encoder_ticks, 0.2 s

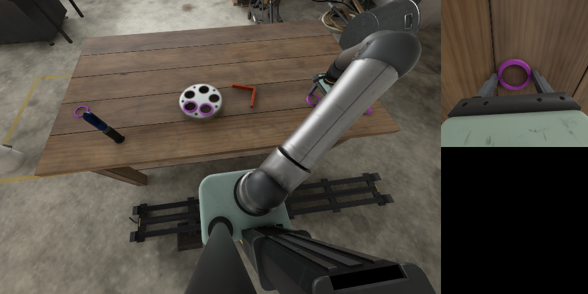R joints 52 48 11 79 -10 53 -135, 478 -435 12, 0 0 -100, 99 13 0, 74. Torso joints 404. Base. Camera -9 142 632, 40 -5 -91, -13 -99 0
2634,2598,2171,2948,1933,2655,507,74,404,0,0,2048

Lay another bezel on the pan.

2631,2582,2171,2957,1936,2662,518,71,404,0,0,2048
